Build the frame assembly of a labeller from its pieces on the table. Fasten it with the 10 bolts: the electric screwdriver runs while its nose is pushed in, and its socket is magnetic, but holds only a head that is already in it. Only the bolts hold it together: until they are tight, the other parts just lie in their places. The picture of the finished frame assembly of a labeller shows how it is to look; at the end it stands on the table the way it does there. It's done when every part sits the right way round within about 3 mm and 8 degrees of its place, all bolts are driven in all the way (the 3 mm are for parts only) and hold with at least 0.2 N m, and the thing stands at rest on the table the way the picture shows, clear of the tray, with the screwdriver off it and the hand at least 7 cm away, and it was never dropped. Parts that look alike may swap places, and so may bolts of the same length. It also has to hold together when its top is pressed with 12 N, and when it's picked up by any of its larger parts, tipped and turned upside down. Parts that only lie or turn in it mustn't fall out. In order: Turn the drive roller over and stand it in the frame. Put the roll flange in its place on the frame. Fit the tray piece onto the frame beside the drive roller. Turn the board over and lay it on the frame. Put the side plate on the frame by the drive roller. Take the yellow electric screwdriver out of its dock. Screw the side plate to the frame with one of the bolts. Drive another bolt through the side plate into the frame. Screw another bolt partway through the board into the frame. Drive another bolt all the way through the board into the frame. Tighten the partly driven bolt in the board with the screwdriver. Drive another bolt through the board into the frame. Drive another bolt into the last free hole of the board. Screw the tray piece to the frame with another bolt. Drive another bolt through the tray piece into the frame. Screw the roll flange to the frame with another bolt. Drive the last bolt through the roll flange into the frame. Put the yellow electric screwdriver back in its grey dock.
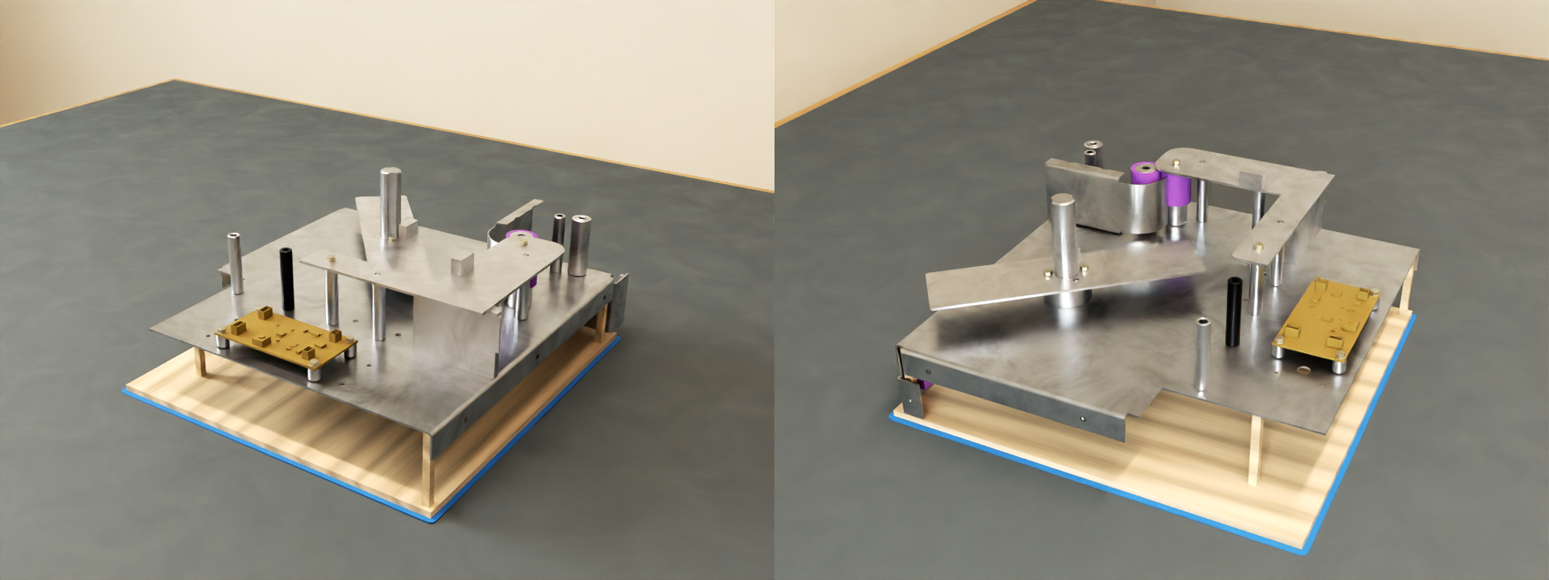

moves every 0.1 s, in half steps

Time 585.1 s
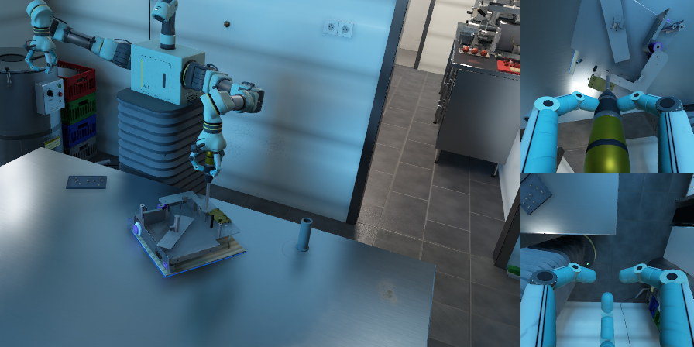C527 R295669761500600500435500576036t500474633i523513633m478513633e278639824 L479692617501600502400501502028t500522632i518489632m480489632e507646679

L500490504
hold
hold
L499498503
L499502503
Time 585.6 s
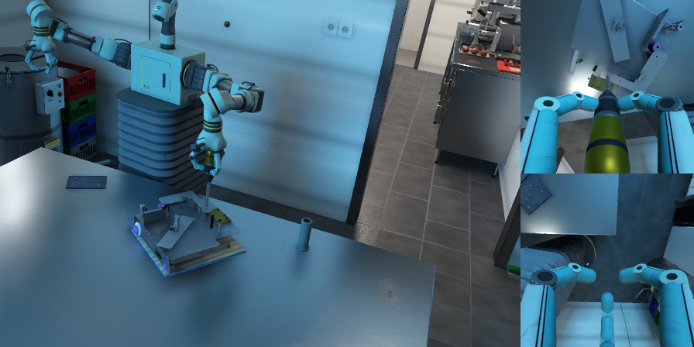C527 R295669761500600500435500576036t500474633i523513633m478513633e278639824 L479691617501600502400501502028t500522632i518489632m480489632e507646680

L499504503
L501504502
L501506502i475512480
L501496502
hold
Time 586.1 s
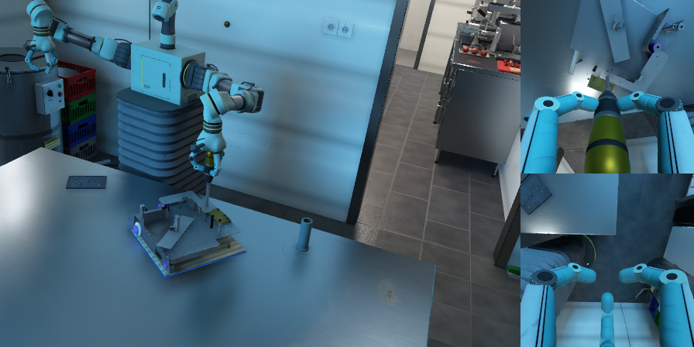C527 R295669762500600500435500576036t500474633i523513633m478513633e278639824 L479692617501600502400501502028t500522632i518489632m480489632e507647679

L501494502
Li475512479
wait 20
Lt501486491
hold
hold
hold
hold
hold
hold
hold
L501492502
L501490502
hold
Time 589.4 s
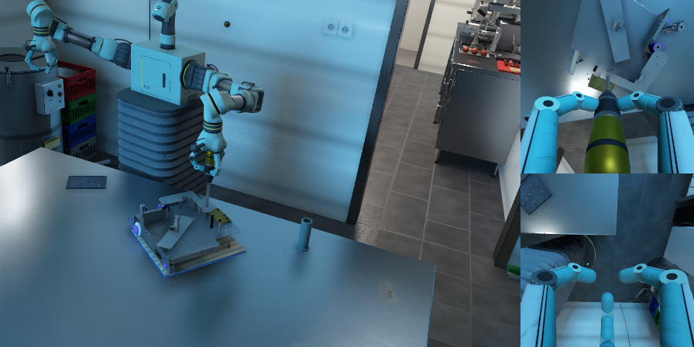C527 R295669761500600500435500576036t500474633i523513633m478513633e278639824 L480692617501600502400501502028t500522632i518489632m480489632e507646679

hold
L500496504
L500500504
L500502504
L499504503
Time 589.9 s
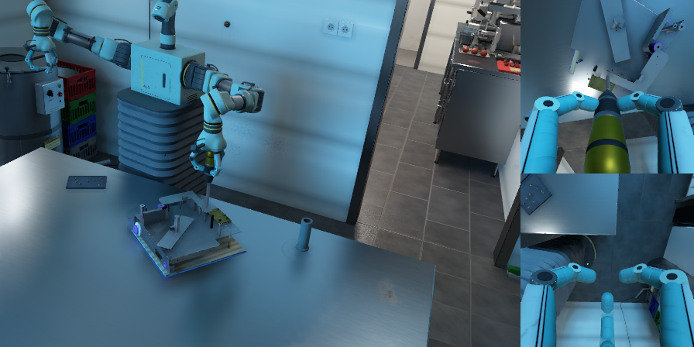C527 R295669761500600500435500576036t500474633i523513633m478513633e278639824 L480692617501600502400501502028t500522632i518489632m480489632e507646679

L499504503
L501506502
L501494502
Li475512480
hold
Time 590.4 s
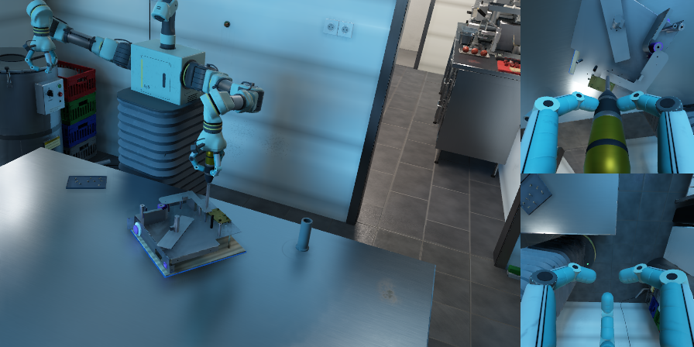C527 R295669761500600500435500576036t500474633i523513633m478513633e278639824 L480692617501600502400501502028t500522632i518489632m480489632e507646679

Li475512479
L500494504
hold
hold
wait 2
L499496503
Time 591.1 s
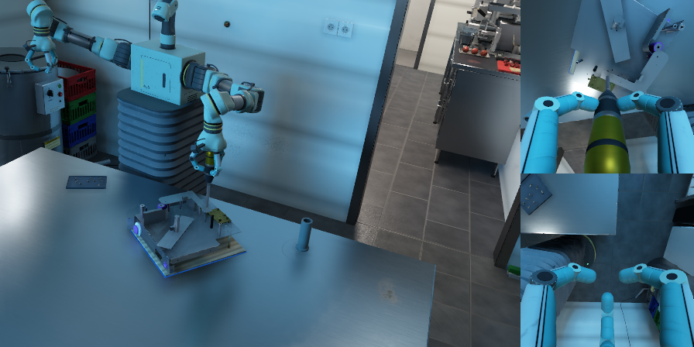C527 R295669761500600500435500576036t500474633i523513633m478513633e278639824 L480692617501600502400501502028t500522632i518489632m480489632e507646679

L499500503
L500502504
L500502504
L502502504
L501502502
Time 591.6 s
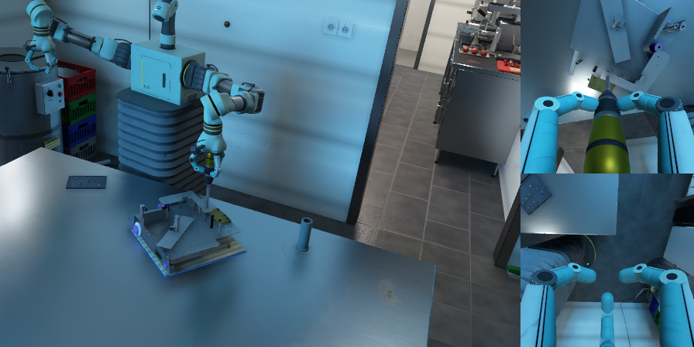C527 R295669761500600500435500576036t500474633i523513633m478513633e278639824 L480693617501600502400501502028t500522632i518489632m480489632e507647680

L499504503m523510483
L499506503
L501496502
L501494502i475512480
hold
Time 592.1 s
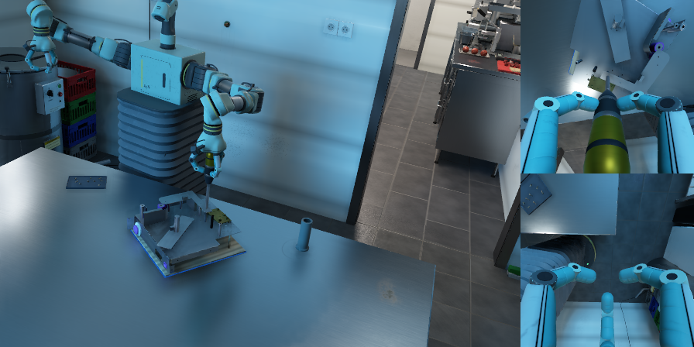C527 R295669761500600500435500576036t500474633i523513633m478513633e278639824 L480693617501600502400501502028t500522632i518489632m480489632e507647679

Li475512479
hold
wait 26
L502500504
L502510504
L502520504
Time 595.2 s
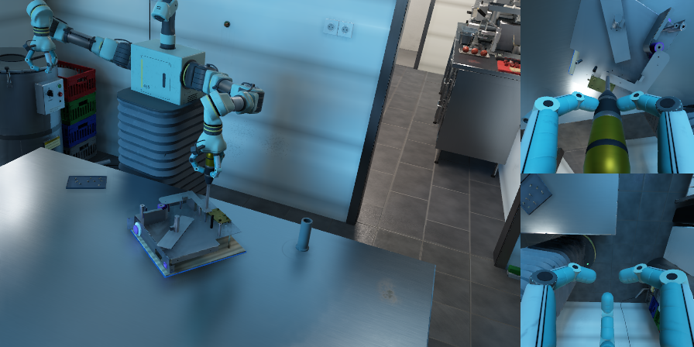C527 R295669761500600500435500576036t500474633i523513633m478513633e278639824 L480693617500600502400500502028t500522632i518489632m480489632e507647680

L502528504
L501528502i476512480
L503530501t500485490i478513482m523513483
L503532501
L504532500i478513483
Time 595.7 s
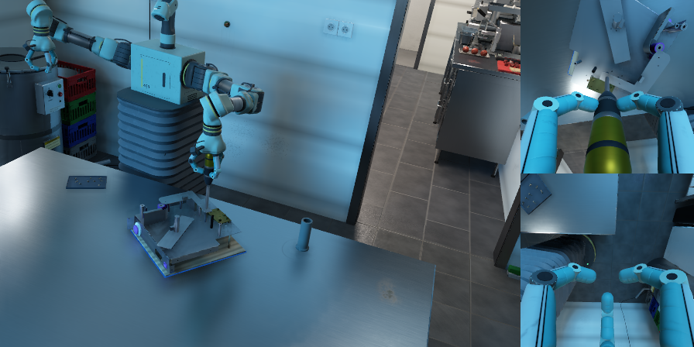C527 R294670762501600500435501576036t500474633i523513633m478513633e278639824 L479694617501600501400501502028t500522631i519489631m480489631e508648679

L504534500t500485491m522513484
hold
L506532499
hold
hold
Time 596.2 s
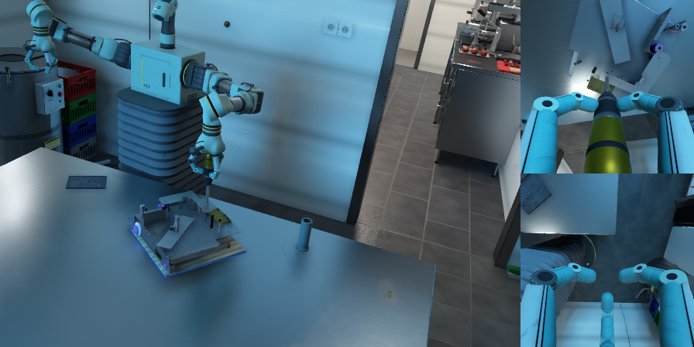C527 R294670762501600500435500576036t500474633i523513633m478513633e278639823 L479695617501600501400501502029t500522631i518489631m480489631e507648679

L507534501
hold
L507532501
hold
hold
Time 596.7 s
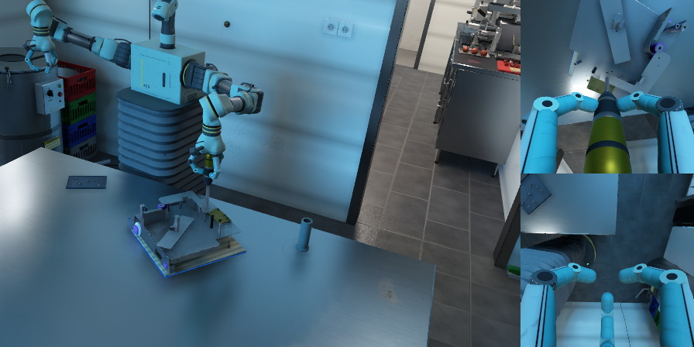C527 R294670762501600500435500576036t500474633i523513633m478513633e278639823 L479695617501600501400501502029t500522631i518489631m480489631e507648679

L507534501
hold
L507532501
hold
hold
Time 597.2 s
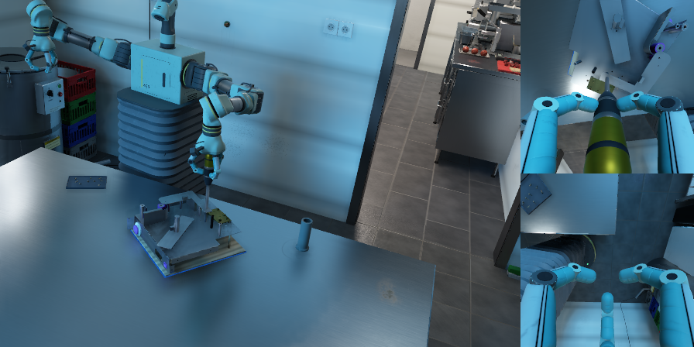C527 R294670762501600500435500576036t500474633i523513633m478513633e278639823 L479695617501600501400501502029t500522631i518489631m480489631e507648679

L507534501
hold
hold
hold
hold
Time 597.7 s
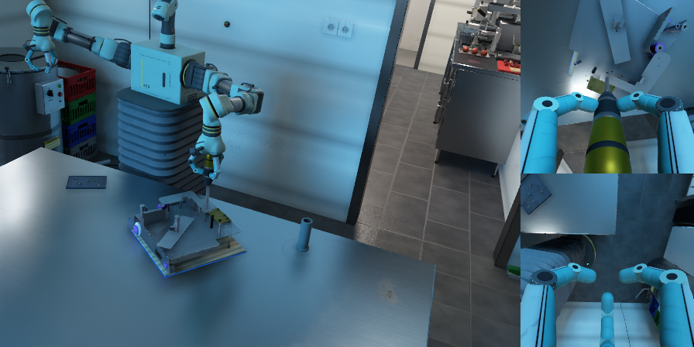C527 R294670762501600500435500576036t500474633i523513633m478513633e278639823 L479695617501600501400501502029t500522631i518489631m480489631e507649679

hold
hold
hold
hold
hold
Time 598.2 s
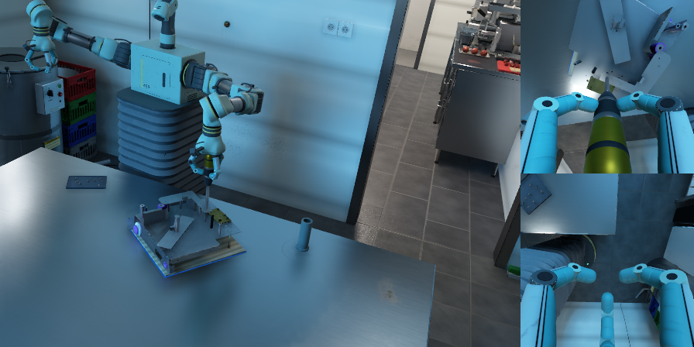C527 R294670762501600500435500576036t500474633i523513633m478513633e278639823 L479695617501600501400501502029t500522631i518489631m480489631e507649679

hold
L507534501
hold
hold
hold
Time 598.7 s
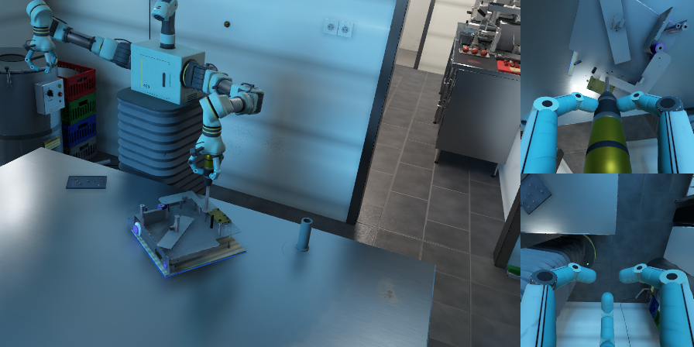C527 R294670762501600500435500576036t500474633i523513633m478513633e278639823 L479695617501600501400501502029t500522631i518489631m480489631e507649679

L506532499
hold
hold
hold
hold
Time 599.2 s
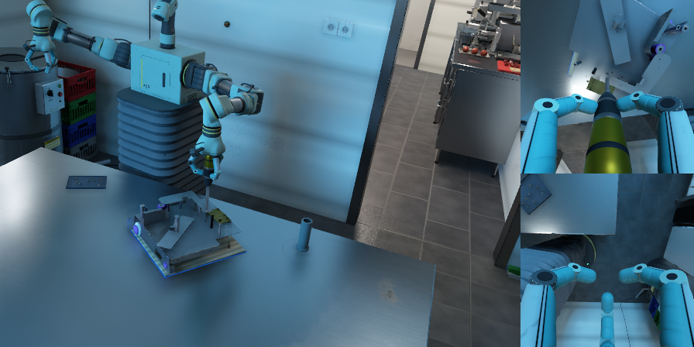C527 R294670762501600500435500576036t500474633i523513633m478513633e278639823 L479696617500600500400500502029t500522631i516487631m478491631e507649679

hold
Le501492502
hold
hold
hold
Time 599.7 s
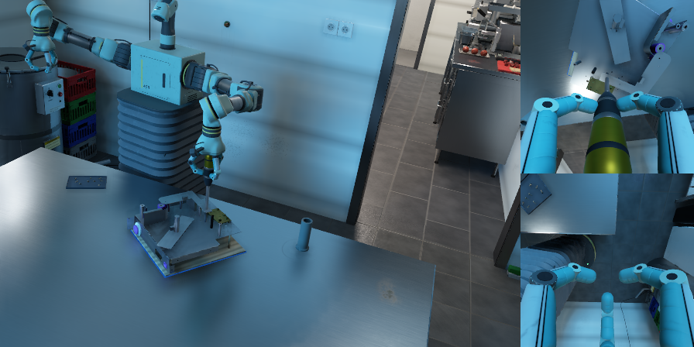C527 R294670762501600500435500576036t500474633i523513633m478513633e278639823 L479696617501600501400501502029t500522631i517487631m479490631e507646680

hold
hold
hold
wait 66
L508528503
L508526503
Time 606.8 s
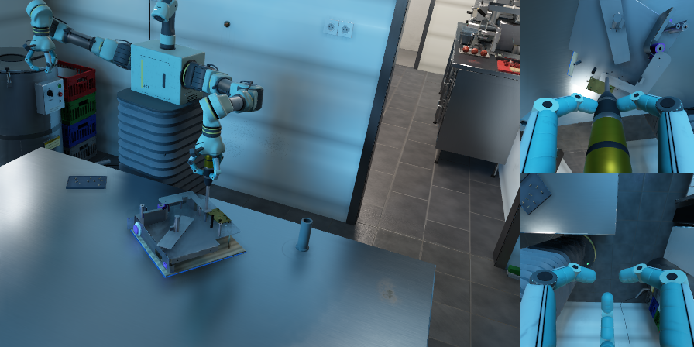C527 R294670762501600500435500576036t500474633i523513633m478513633e278639823 L479696617501600501400501502029t500522631i517487631m479490631e507646680

L507518501
L505508502
L505496502
L505484502
L500470504
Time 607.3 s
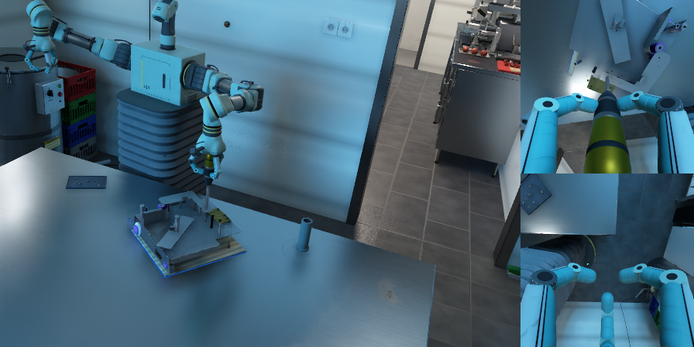C527 R295669761501600500435500576036t500474633i523513633m478513633e278639824 L479694617501600502400501502028t500522632i517488632m479491631e507645680

L494460510500502500500t500485490m523511483
L473450521500504500500
L444448540500508500500i478513481
L418460554500512500500
L400472564500514500500
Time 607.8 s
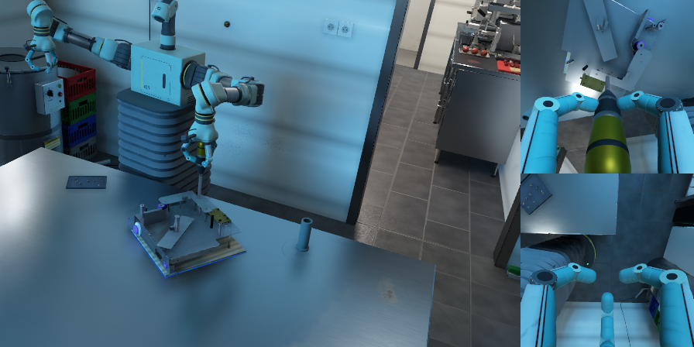C527 R295669761500600500435500576036t500474633i523513633m478513633e278639824 L470686623501600502400501507028t500523632i518489632m480491632e507641680

L394484569500516500500
L391490573500516500500
L391498573500516500500
L391508573501516502500
L392518570501516502500
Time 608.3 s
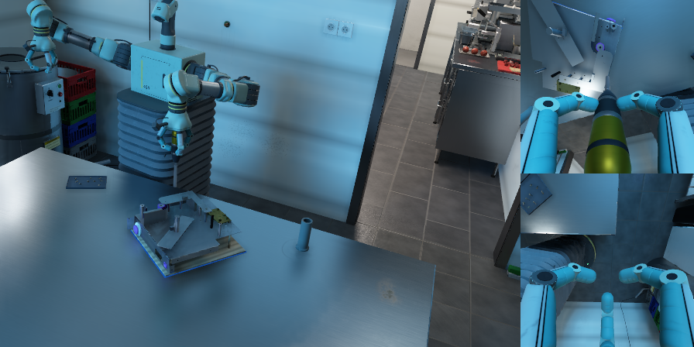C527 R295669761500600500435500576036t500474633i523513633m478513633e278639824 L447686637501600501402501519028t500523632i518489632m480491632e503641678

L394526569501516502500
L394530569501514502500
L394532569501514502500
L394532569501516502500m522512482
L397530570501516502500i478512481
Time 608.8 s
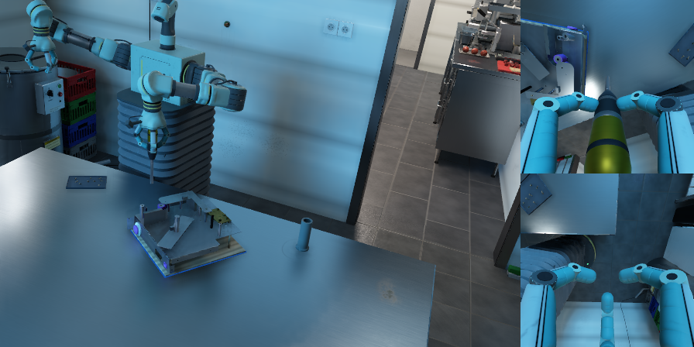C527 R295669761500600500435500576036t500474633i523513633m478513633e278639824 L427693650501600502404501528028t500523632i518489632m480490632e492644673

L397530570499516503500e420528472
L397530570501516502500
L396530568501516502500
L396532568501514502500
L394534569498514501500
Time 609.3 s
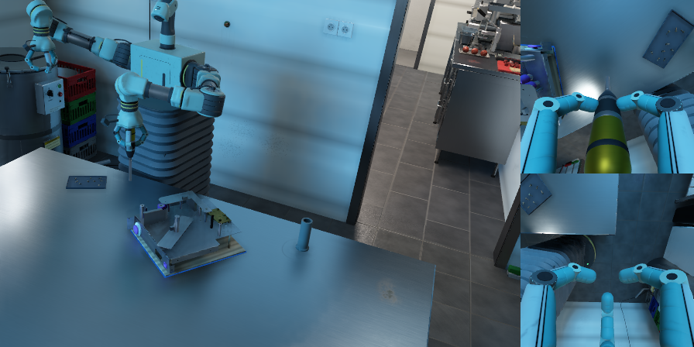C527 R294669761501600500435500576036t500474633i523513633m478513633e278639824 L402701666501600502408500540028t500523632i518489632m480491632e474650667

L395532571499516503500
L395532571499516503500
L396532568501516502500
L395534566501516502500e385532508
L397534566500516500500
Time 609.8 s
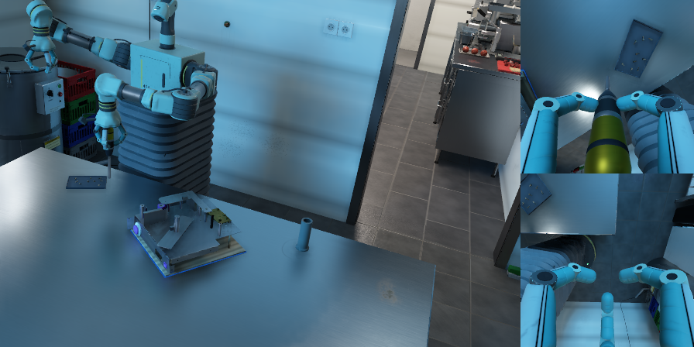C527 R294670762501600500435500576036t500474633i523513633m478513633e278639824 L379709680500600502414500550028t500523632i518489632m480491632e450654667

L398532567499514503500
L401528565499514503500
L415522558499512503500
L437514544500510500500
L462508527
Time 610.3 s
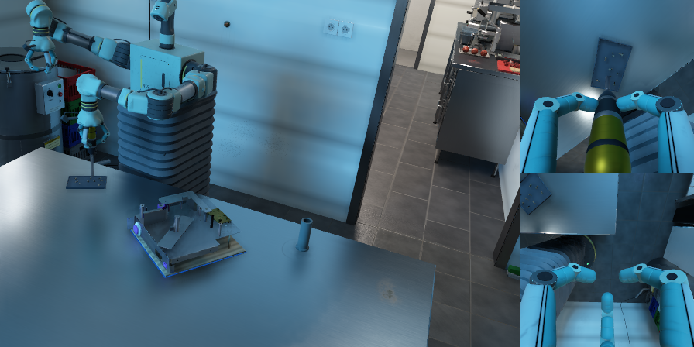C527 R294670762501600500435500576036t500474633i523513633m478513633e278639824 L361714691500600501418500558028t500523632i518489632m480491632e429659672

Li477511481
Lm522512482
L503496501499500503500
hold
hold
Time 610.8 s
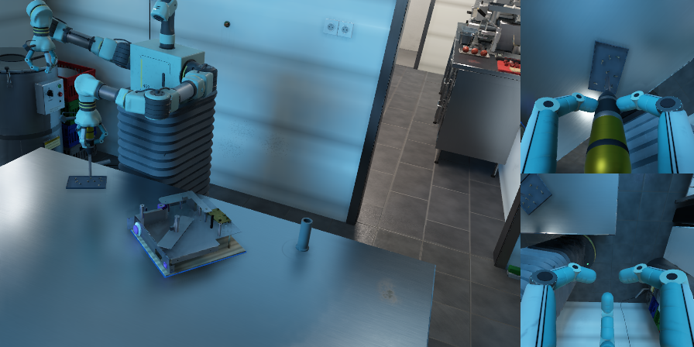C527 R294670761501600500435500576036t500474633i523513633m478513633e278639824 L359715692500600501419499559028t500523632i517488632m479491632e427659673

hold
hold
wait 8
Lm522513482
hold
Li478511482
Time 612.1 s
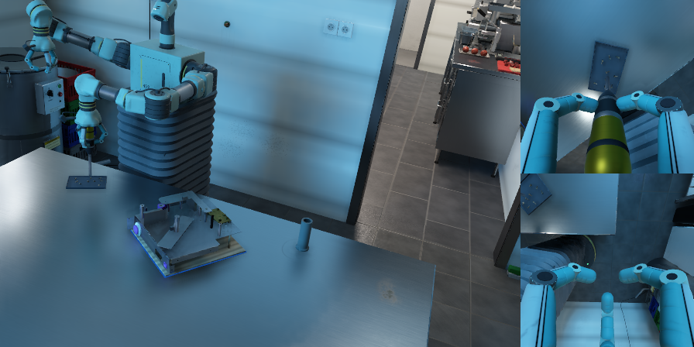C527 R294670762501600500435500576036t500474633i523513633m478513633e278639824 L359715692500600501419499559028t500523632i517488632m479491632e427659673

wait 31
L503498501
L500502500
L498506496
L495508496
L497508495501500497500
L498508496
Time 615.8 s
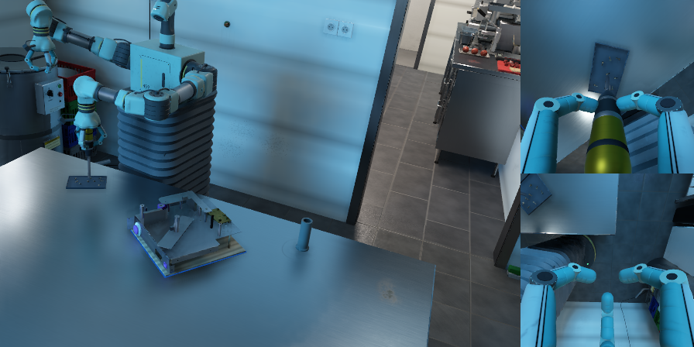C527 R294670761501600500435500576036t500474633i523513633m478513633e278639824 L358717692500600501419499559028t500523632i517488632m479491632e426660673

L498506496
L498506496
L498506496
L500504500
L501502502
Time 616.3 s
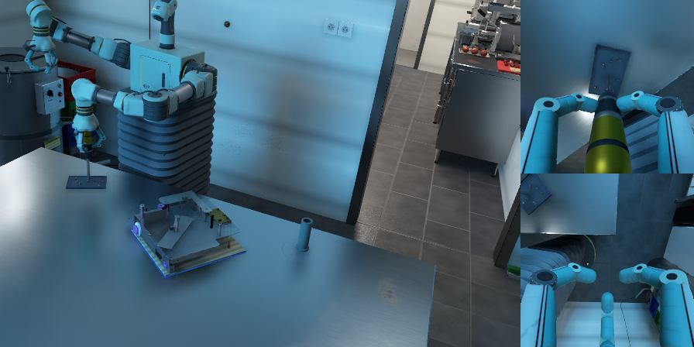C527 R294670762501600500435500576036t500474633i523513633m478513633e278639824 L357720691501600502419500559028t500523632i517488632m479491632e425661674

L504502503
L503502501
L503502501
L503502501e498514501
L504502503
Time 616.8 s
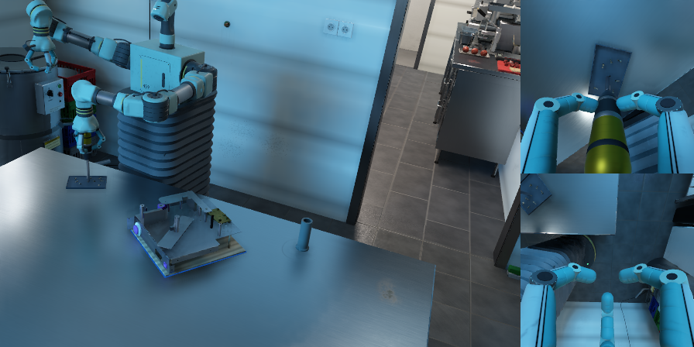C527 R294670762501600500435500576036t500474633i523513633m478513633e278639824 L357721691501600502419500559028t500523632i517488632m479491632e425662674

L504502503
L503494501
L503496501
hold
hold
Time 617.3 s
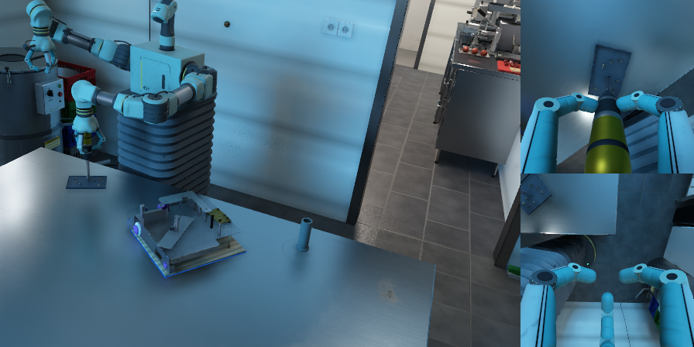C527 R294670761501600500435500576036t500474633i523513633m478513633e278639824 L357721691501600502419500559028t500523632i517488632m479491632e425663674

hold
hold
hold
hold
hold
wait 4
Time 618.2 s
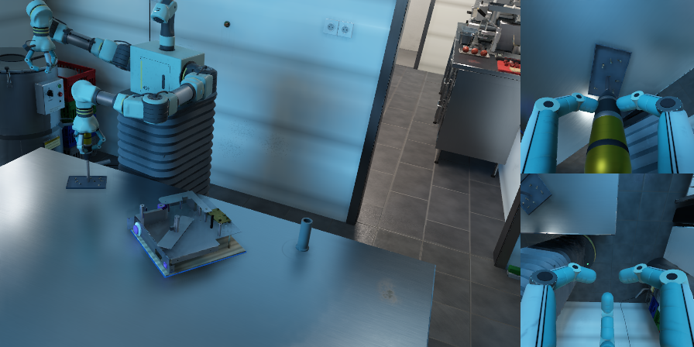C527 R294670762501600500435500576036t500474633i523513633m478513633e278639824 L357721691501600502419500559028t500523632i517488632m479491632e425663674

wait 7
Lm523512482
hold
hold
hold
hold
hold
L503498501500498500500
L504498503500476500500
L506498503500452500500
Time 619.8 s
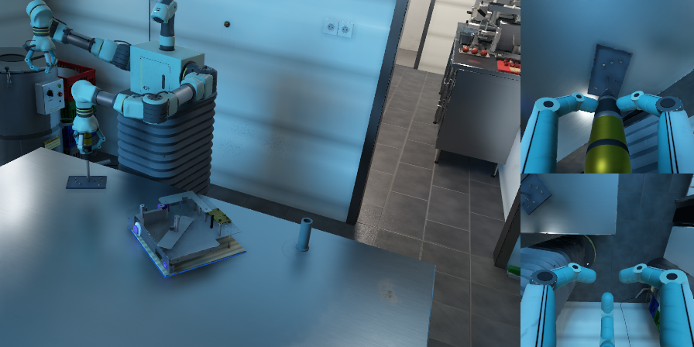C527 R294670762501600500435500576036t500474633i523513633m478513633e278639824 L357721691501600502417500556028t500523632i517488632m479491632e425664674

L507498505500432500500
L508498507500422500500
L505498506500420500500
L505498506500420500500
L505498506500420500500e498532505
